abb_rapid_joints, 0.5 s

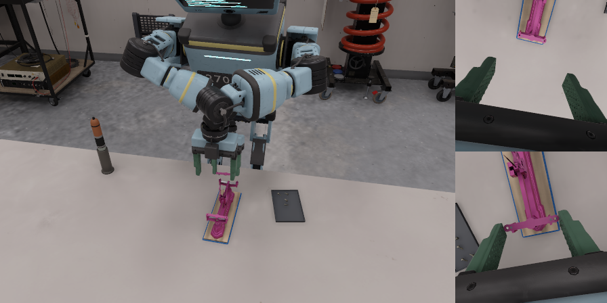R joints 129 -1 -116 102 -107 62 110, 460 76 122, 38 10 -92, 2 -100 -9, 67. L joints 128 12 -100 60 103 -88 49, 624 92 251, 2 0 -100, -5 100 -1, 84. Torso joints 418. Base. Camera 1311 312 861, -77 -21 -60, -26 97 0
T_ROB_R: MoveAbsJ [128.6,-0.9,-116.0,101.7,-107.4,62.2,109.5], vmax, fine, tool0;
T_ROB_R: g_MoveTo 66.5;
T_ROB_L: MoveAbsJ [127.7,12.4,-100.3,59.8,103.5,-88.3,49.1], vmax, fine, tool0;
T_ROB_L: g_MoveTo 84.4;
Set_torso [417.6];
Set_base [0.0,0.0,0.0];

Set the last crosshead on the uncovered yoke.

T_ROB_R: MoveAbsJ [126.6,-2.5,-116.3,100.5,-109.0,62.4,108.8], vmax, fine, tool0;
T_ROB_R: g_MoveTo 56.5;
T_ROB_L: MoveAbsJ [127.8,12.4,-100.3,60.0,103.4,-88.3,49.1], vmax, fine, tool0;
Set_torso [415.6];
